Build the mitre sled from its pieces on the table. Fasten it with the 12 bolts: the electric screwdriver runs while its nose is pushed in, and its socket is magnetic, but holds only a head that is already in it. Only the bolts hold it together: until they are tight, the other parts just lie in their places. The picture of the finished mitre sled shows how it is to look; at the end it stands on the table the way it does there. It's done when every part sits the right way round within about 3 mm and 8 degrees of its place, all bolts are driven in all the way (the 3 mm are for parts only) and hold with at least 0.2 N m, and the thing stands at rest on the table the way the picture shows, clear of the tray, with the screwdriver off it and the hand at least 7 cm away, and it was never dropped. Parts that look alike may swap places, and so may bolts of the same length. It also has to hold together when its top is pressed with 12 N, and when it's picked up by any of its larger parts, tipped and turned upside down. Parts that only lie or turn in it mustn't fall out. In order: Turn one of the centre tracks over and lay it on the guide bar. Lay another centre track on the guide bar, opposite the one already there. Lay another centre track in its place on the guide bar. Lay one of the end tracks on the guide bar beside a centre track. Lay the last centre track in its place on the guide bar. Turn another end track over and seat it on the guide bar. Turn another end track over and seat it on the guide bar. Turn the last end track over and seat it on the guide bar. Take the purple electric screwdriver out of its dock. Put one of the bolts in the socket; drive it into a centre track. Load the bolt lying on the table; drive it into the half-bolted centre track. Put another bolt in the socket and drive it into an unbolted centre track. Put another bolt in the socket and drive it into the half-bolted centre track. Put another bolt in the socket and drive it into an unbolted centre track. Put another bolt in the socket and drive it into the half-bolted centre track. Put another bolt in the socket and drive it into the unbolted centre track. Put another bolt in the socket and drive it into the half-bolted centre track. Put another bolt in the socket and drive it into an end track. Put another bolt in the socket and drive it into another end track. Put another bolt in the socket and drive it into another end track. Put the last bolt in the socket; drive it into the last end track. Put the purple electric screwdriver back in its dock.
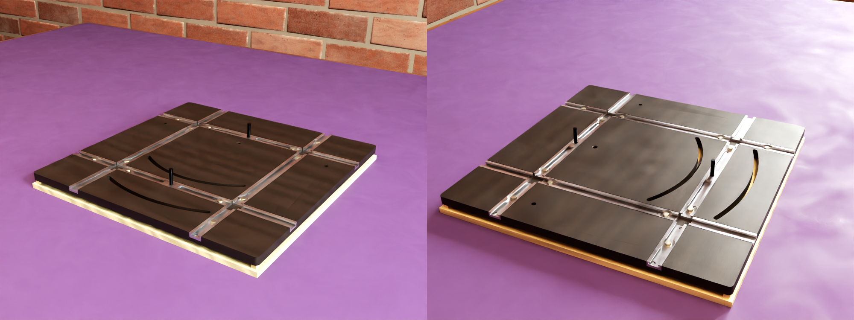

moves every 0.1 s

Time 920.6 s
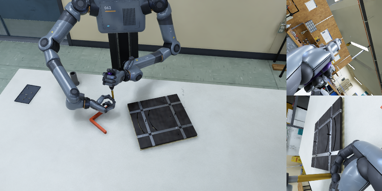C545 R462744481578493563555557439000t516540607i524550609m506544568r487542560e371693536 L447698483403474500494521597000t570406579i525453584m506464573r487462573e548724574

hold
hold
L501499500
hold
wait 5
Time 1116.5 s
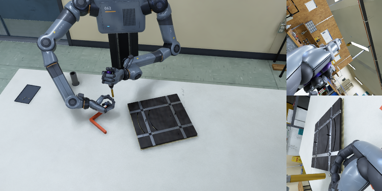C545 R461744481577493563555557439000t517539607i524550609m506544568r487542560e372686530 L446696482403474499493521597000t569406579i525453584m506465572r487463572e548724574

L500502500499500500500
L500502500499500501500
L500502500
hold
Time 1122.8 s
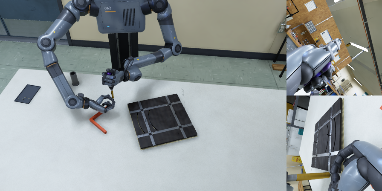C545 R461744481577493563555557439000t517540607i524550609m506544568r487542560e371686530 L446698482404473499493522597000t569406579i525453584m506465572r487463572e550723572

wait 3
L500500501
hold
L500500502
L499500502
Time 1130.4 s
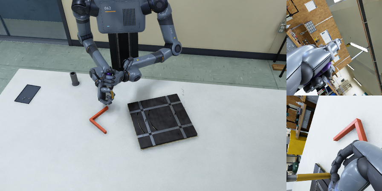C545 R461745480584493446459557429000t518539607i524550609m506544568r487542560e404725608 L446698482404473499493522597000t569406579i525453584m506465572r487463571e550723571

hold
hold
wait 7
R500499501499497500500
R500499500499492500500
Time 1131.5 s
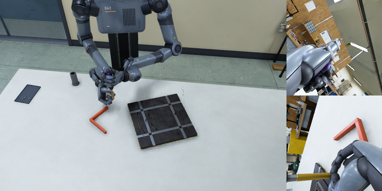C545 R461745480585493448460557428000t517539607i524550609m506544568r487542560e402725607 L446698482404473499493522597000t569406579i525453584m506465572r487464571e550723571

R500499499500488500500
R499499499500486500500
R499499499500484500500
R499499499500484500500
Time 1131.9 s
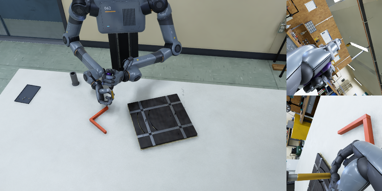C545 R461744480594492466476556421000t517540607i524550609m506544568r487542560e380721594 L446698482404473499493522597000t569406579i525453584m506465571r487464571e550723572

R499499499500483500500
R500500499500483500500
R499500498500483501500i500496497 L500499500
R499500498500483501500
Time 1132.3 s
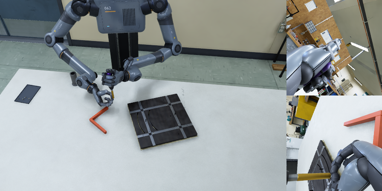C545 R462744481599492491497556417000t517540607i524550609m506544568r487542560e362707572 L446698482404474499493522597000t569406579i525453584m506465571r487464571e550723572

R499500498500483501500t501503499e483461448
R499500498500483501500
R500500499500483500500
R500500499500483500500
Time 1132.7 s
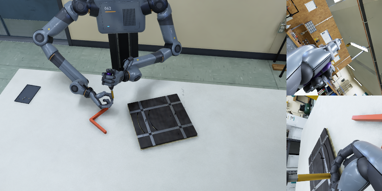C545 R461744481598492515517556419000t517540607i524550609m506544568r487542560e358691551 L446698482404473499493522597000t569406579i525453584m506465571r487464571e550723572

R500500498500483501500
R500500498500483501500
R501500499500483501500
R502500499500483501500
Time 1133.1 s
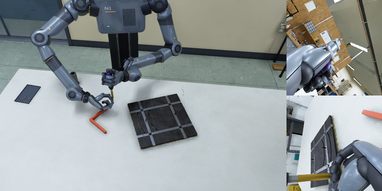C545 R461744481592493539536557426000t517540607i524550609m506544568r487542560e363683537 L446698482404473499493522597000t569406579i525453584m506465571r487464571e550723572

R502500499500483500500
R502500500500484500500
R502500500500487500500
R501500499500490500500 L500500501
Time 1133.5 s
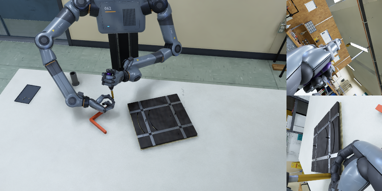C545 R461744481580492559552557436000t517540607i524550609m506544568r487542560e370682528 L446698482404473499493522597000t569406579i525453584m506465571r487464571e550723572

hold
hold
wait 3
L500500500
hold
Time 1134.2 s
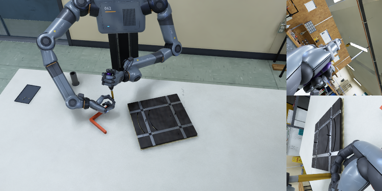C545 R461744481578492563555557439000t517540607i524550609m506544568r487542560e372682527 L446698482404473499493522597000t569406579i525453584m506465571r487464571e550723571

hold
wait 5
L500498500
L500496500
L500493501
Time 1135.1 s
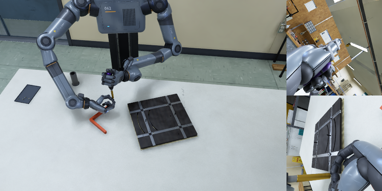C545 R461744481578492562555557439000t517540607i524550609m506544568r487542560e372682527 L446697482404473499493522597000t569406579i525453584m506465571r487464571e550723571

L500491501
Rt501503498 L500492500
Rt501504498m500500499r500500499 L500494500
Ri500496498m500500498r500500498
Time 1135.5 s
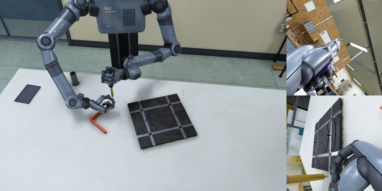C545 R461744481578492562555557439000t517541607i524549608m506544567r487542560e372682527 L446695482404473499493522597000t569406579i525453584m506465571r487464571e549724572

Rt501505498i500495497m500500498r500501498
Rm500501498r500501498
Rm500501498r500501498
Ri500496497
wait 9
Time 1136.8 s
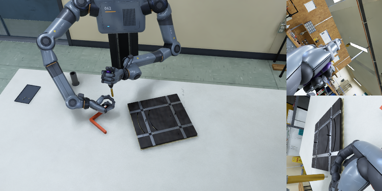C545 R461744481578492562555557439000t517541607i524549608m506545564r486543557e372682527 L446695482404473499493522597000t569406579i525453584m506465571r487464571e549724572

hold
hold
hold
hold
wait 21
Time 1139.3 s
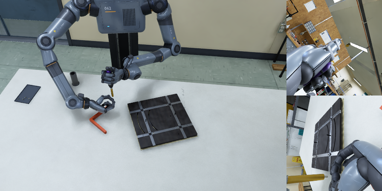C545 R461744481578492562555557439000t517541607i524549608m506545564r486543557e372682527 L446695482404473499493522597000t569406579i525453584m506465571r487464571e549724572

hold
hold
Rt501503498i500497498m500499501r500500501 L501499500
Rt500499499i500503499m500499504r500499504 L502499498
R499500500t500494501i501509501m500498508r500498508 L503499497
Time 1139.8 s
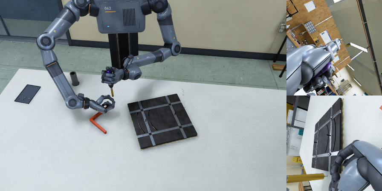C545 R461744481578492562555557439000t517541607i524549608m506544565r487542558e372682527 L446694482404473499493522597000t569406579i525453584m506465571r487464571e549724572

R497501498t500492501i501510501m500500506r500500507 L504500497500499500500
R493501496499498501500m500500506r500499505 L505500496
R488501495498496502500m500501504r500499503 L507499494500499499500
R483502494496492504500m500500503 L509499492500498499500
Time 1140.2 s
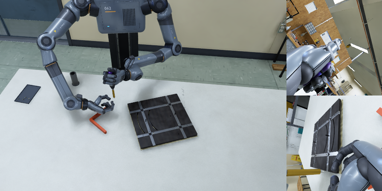C545 R458745479576494565556557439001t517534607i525559609m506544573r487541566e373682526 L448695480404473498492522597000t569406579i525453584m506465571r487464571e550723571

R478503495494488506500 L511500492
R474502497491483508500 L512500491500498500500
R471501501488479509500 L513500488500497500500
R471499504486476509500 L514500487500497499500
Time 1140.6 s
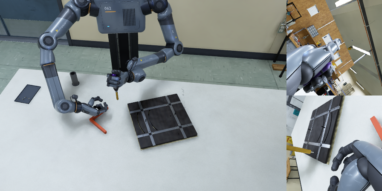C545 R446747479558512581563556446002t517533608i525559609m506544575r487540567e377678521 L454695475404473495488522597000t569406579i525453584m506465571r487464571e552722570

R470499505485475508500 L515500487500497499500
R470499505484475507500 L516501486500497500500
R470499506484475505500 L517502486500497500500
R469500507483475504500 L517502486500497500500
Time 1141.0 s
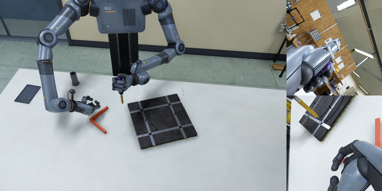C545 R432747482524537590575552459002t517533608i525559609m506544575r487540567e379671518 L461696468404473490484522596000t569406579i525453584m506465571r487464571e555720568

R470500507483475502500 L516502485500497499500
R470500507483475500500 L516502485500497499500
R469500507482475499500 L516503486500497500500
R469500507483475497500 L516504486500497500500
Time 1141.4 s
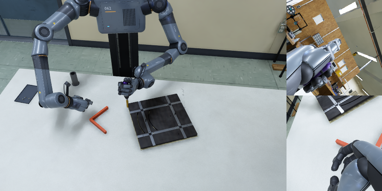C545 R417749485491560579587544477002t517533608i525559609m506544575r487540567e374663519 L468697461405473486480522596000t569406579i525453584m506465571r487464571e557718565

R469501508484475495500 L517504486500497499500
R469501508484475494500 L516503486500497499500
R469501508485476493500 L516504486500496500500
R467501509487475492500 L517504486500496500500
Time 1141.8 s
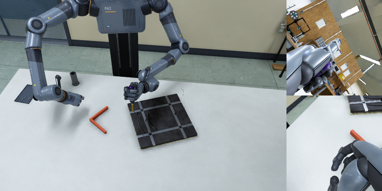C545 R402750487471579554594533502002t517533608i525559609m506544575r487540567e366657525 L475699455406473482475522594000t569406579i525453584m506465571r487464571e559716563

R465502510489474492500 L517505486500497499500
R464502509492473493500 L517505486500497499500
R462502509495472494500e492493509 L516505486500497500500
R461502508497472494500 L516505486500497500500
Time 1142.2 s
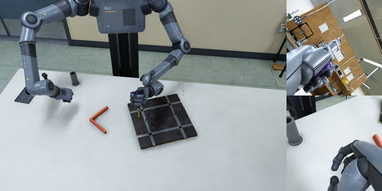C545 R386751491463588529590525536002t517533608i525559609m506544575r487540567e360654531 L483701448407473477471522593000t569406579i525453584m506465571r487464571e561713560

R462503508498472495500 L516506486500497499500
R461504509498471496500 L516507487500497499500
R461503508499470495500 L514506488500497500500
R460503508500470495500 L512507489
